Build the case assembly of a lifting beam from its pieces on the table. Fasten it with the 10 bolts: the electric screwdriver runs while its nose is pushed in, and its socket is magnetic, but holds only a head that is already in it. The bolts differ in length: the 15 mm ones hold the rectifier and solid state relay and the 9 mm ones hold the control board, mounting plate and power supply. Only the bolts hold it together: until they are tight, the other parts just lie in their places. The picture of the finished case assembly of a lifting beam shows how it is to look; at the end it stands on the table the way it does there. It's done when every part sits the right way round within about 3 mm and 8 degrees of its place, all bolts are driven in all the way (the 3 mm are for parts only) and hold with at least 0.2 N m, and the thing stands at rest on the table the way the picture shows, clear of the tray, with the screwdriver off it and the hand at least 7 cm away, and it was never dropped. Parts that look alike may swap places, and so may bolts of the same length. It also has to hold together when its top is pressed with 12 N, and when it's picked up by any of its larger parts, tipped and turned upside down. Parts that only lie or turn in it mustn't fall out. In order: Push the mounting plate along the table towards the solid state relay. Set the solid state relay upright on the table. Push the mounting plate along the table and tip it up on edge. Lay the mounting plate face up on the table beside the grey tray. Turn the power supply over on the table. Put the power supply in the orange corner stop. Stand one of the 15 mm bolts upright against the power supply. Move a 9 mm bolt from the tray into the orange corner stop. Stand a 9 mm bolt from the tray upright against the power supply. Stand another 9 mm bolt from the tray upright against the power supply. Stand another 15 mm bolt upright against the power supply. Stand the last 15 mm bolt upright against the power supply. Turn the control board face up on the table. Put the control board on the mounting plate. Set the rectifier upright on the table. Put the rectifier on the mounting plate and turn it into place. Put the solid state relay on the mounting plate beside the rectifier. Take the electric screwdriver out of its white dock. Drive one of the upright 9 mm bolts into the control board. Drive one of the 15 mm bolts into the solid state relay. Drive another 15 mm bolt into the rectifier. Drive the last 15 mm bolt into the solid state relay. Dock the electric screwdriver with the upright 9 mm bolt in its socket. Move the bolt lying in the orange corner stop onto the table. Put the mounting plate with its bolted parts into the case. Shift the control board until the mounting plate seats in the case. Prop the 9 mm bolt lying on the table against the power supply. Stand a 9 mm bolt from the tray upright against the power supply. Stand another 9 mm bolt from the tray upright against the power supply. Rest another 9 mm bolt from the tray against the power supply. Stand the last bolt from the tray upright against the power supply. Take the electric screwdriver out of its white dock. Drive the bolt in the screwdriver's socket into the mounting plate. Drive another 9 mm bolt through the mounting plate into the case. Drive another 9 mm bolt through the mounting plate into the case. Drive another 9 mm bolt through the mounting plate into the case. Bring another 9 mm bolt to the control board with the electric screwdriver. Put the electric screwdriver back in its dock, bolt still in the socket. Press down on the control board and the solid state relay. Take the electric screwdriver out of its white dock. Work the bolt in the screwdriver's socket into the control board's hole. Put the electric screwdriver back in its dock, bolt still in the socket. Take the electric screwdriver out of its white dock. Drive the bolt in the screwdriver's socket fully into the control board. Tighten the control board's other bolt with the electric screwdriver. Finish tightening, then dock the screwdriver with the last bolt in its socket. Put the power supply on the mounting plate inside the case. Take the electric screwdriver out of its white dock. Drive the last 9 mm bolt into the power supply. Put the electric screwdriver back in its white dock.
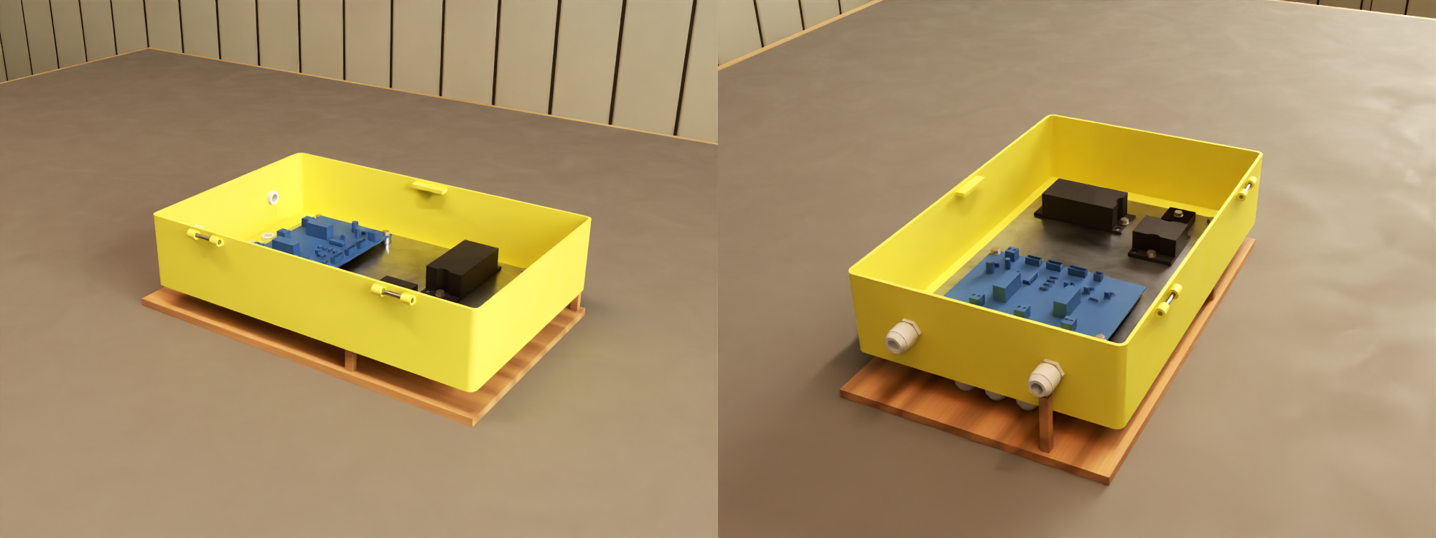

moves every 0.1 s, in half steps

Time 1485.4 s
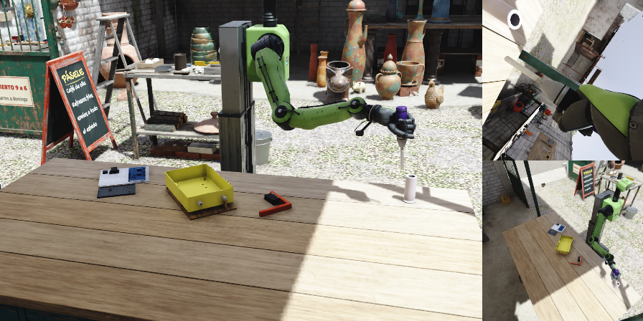C521 R631628633516510402598507517000t535562604i520535573m505535572r491530568e536632710

R436498468504508503500 B500500437
R440498475504508503500 B500500430
R445498482504506503500 B500500425
R454498486503506501500r499511479 B500500421
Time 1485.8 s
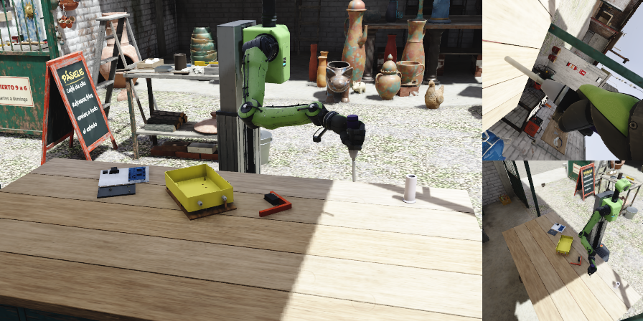C521 R579628611491511401599508492000t535562604i520535573m505535572r491530568e503627706

R463498493503504501500t498512492 B500500418
R475498499503504501500 B500500417
R486498502 B500500417
B500500420
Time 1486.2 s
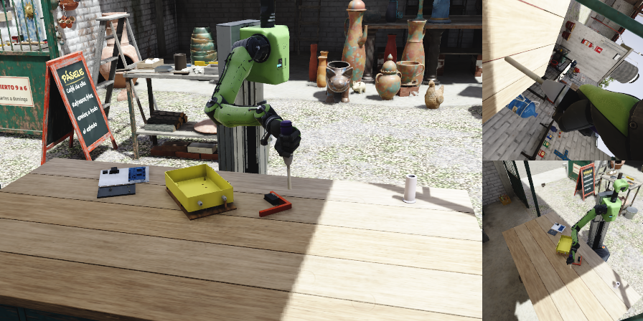C521 R521628602466512407594508466000t535563604i519535573m505535572r491530568e472624713

R507500506t498512492 B500500424
R522500505502498499500 B500500430
R535502503500496500500 B500500437
R547502502500494500500 B500500446
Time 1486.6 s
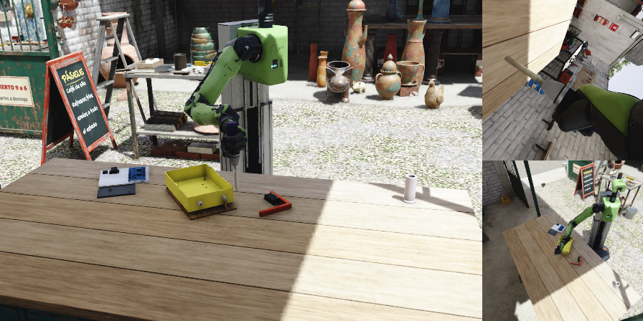C521 R479628605448511415586508449000t535563604i519535573m505534572r491530568e453626724

R556502498499494498500 B500500455
R564502494499492498500 B500500466
R571502491500492500500 B500500477
R579502489500492500500 B500500489
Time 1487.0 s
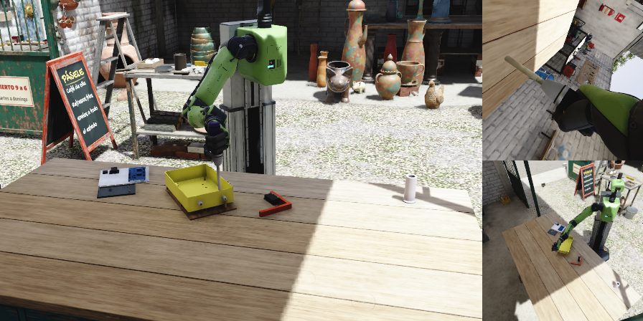C521 R468628608444510418583507444000t535563603i519535573m505534572r491530568e453631729

R582502490499490498500
R574502492499492498500t498511492
R551500496500494500500
R527500501
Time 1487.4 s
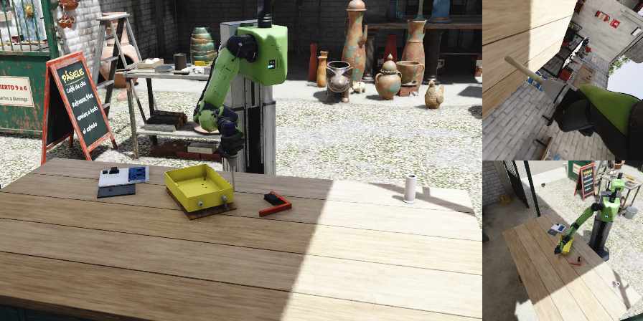C521 R481628606448509415585507448000t535563603i520535573m505534572r491530568e463634726

R513502505502498499500t499511493
hold
hold
R504500503i501507479
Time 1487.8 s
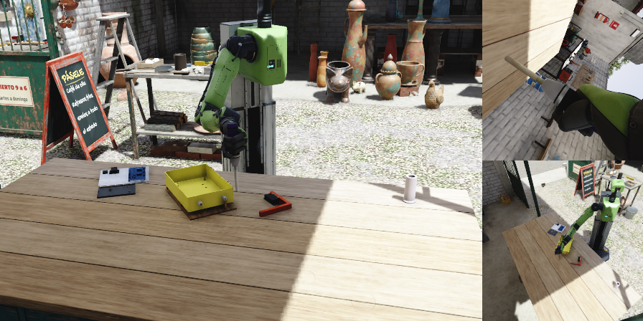C521 R483628606448509415586507449000t536564603i520535573m506534572r491530567e464635726

hold
hold
R501498502
Rt498510494
Ri501507480m500509479
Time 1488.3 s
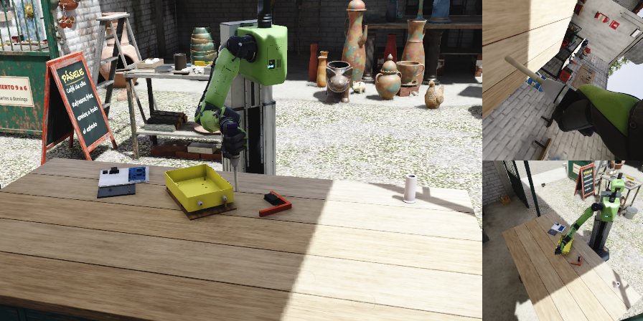C521 R482628605448509415585507449000t536563603i520535572m506534572r491530567e464635726

R511498508
R527500520503496501500
R547504538504492503500
R562506552504490505500
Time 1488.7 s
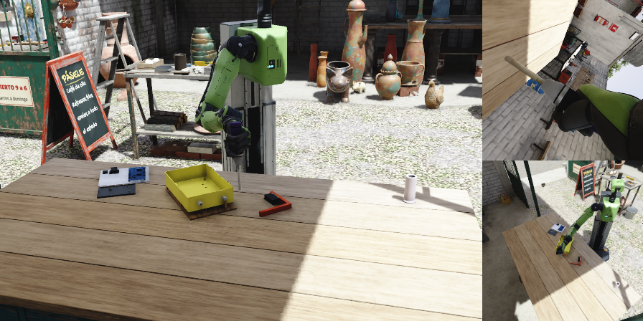C521 R487629609450509414587508451000t536563603i520535572m506534572r491530567e464637728

R570508564506488504500
R574514573506486504500
R573520580506484504500
R569522585506484504500
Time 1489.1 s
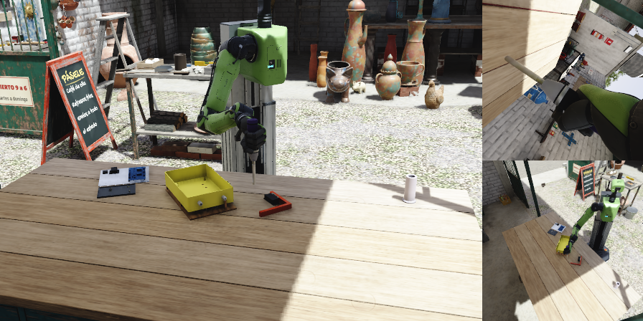C521 R501631623458510410590513459000t536563603i520535572m506534572r491530567e465643735

R566524588505484502500t497511494
R561528593504484500500
R555534593506484499500
R551542593506484499500m499509479
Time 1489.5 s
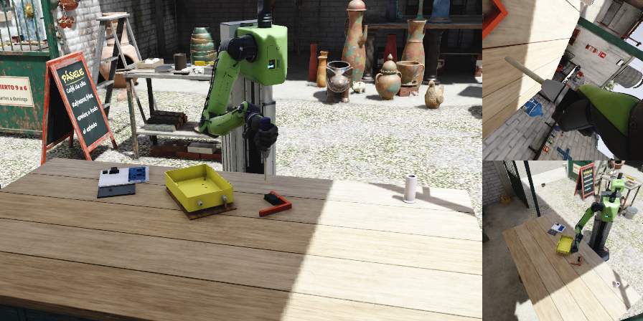C521 R514636641468512406594515470000t536563604i520535572m506534572r491530567e465651746

R544550588505484497500
R537558578504484498500
R528560564504486498500t498511492
R520560548504490498500
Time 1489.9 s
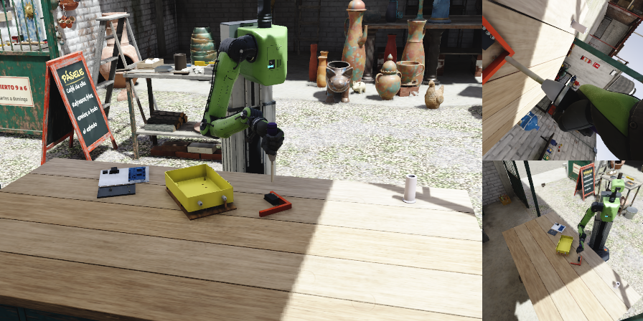C521 R521647656478514403597514480000t536563604i520535572m505534572r491530567e465657760

R513554532502492499500
R507546519m500509480
R503534512502496499500
R502526508
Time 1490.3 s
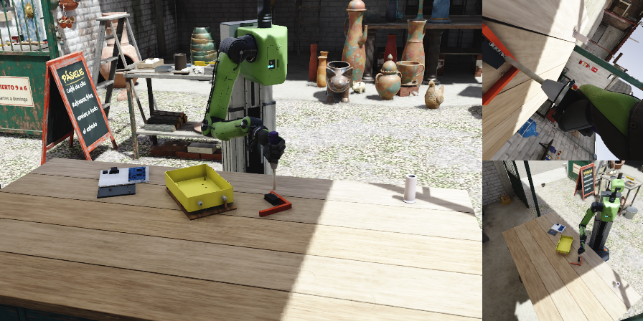C521 R523657659482514403598514484000t536564603i520535572m505534572r491530567e466659766

R501518506
hold
hold
Rr499512480
hold
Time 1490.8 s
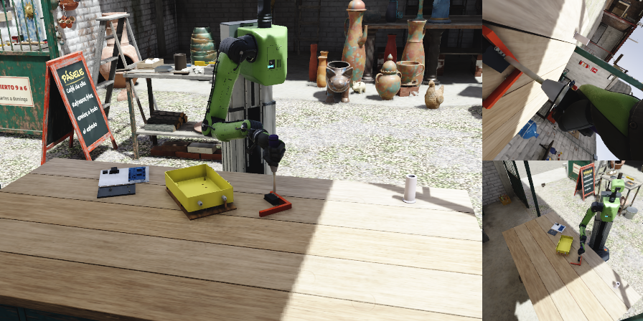C521 R523659660482514403598514484000t536563603i520535573m505534572r491530567e466659767

Rt498510494
Ri501508481
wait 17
R500500504
hold
hold
hold
hold
hold
hold
hold
Rr498512481
hold
hold
Rr499512481
hold
hold
hold
hold
Rm500509481
hold
hold
hold
hold
hold
Rr499512481
hold
hold
hold
hold
Ri500508482
hold
hold
hold
hold
hold
hold
Ri501508481
hold
hold
hold
hold
hold
hold
hold
hold
hold
hold
hold
Ri502508482
hold
hold
hold
hold
hold
hold
Ri501508481
hold
Rr500512481
hold
R496498500
R483498492r499512481
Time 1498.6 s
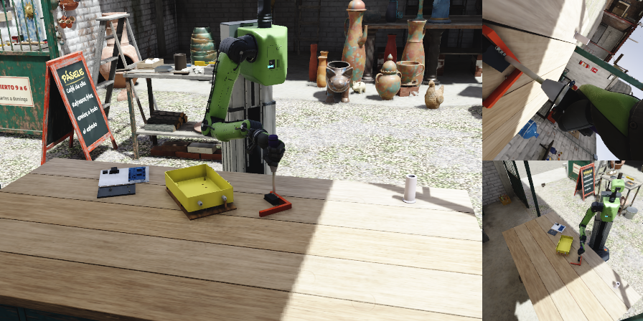C521 R522659659482514403598514484000t536563603i520535573m506534572r492530568e466659767

R471500485501502502500
R463504482
R465506483
R478510491502500499500m499509481
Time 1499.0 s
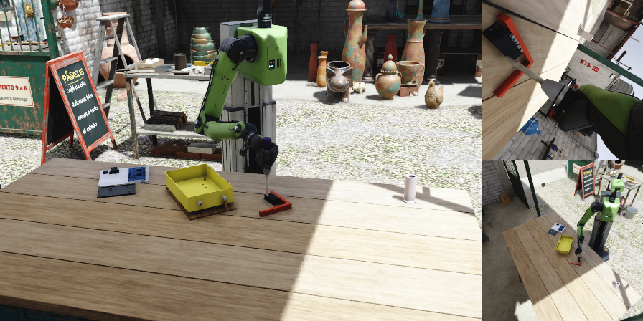C521 R515660655481514403597515483000t536563603i520535573m506534572r491530568e459656764

R490512498
R497516504
R500514504
R503512505
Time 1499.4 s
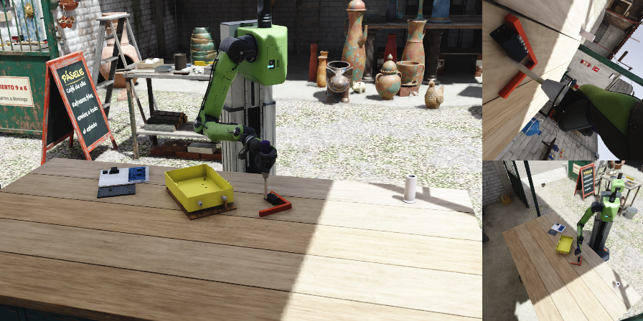C521 R515663655481514403598515483000t536563603i520535573m505534572r491530568e459656764

R503508505
R505502506r498512481
R506500508m500509481
R506498508
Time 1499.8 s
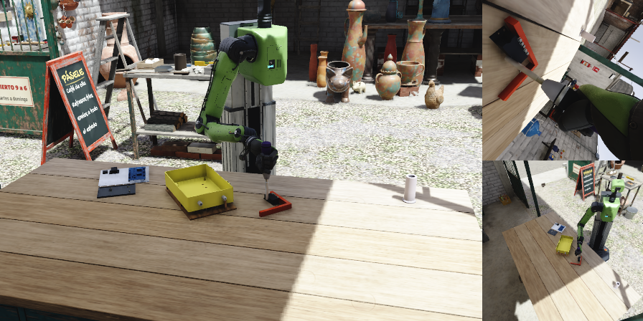C521 R516664655481514403598515483000t536563603i520535573m505534572r491530567e460656765

R504500509502498499500
Rr499512481
R498498505
R494496501502500499500i501508481
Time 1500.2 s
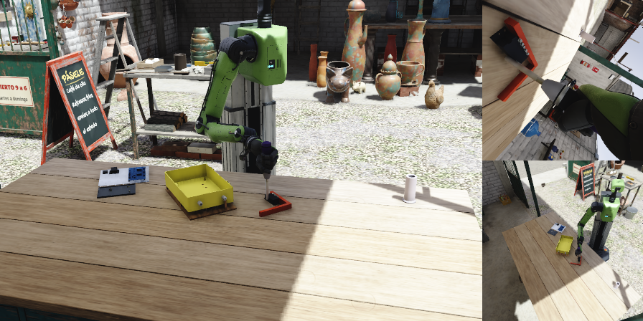C521 R516664655482514403598514484000t536563603i520535573m505534572r491530567e460657765

R491492500
R493486499
R497480504
R503478505502502499500
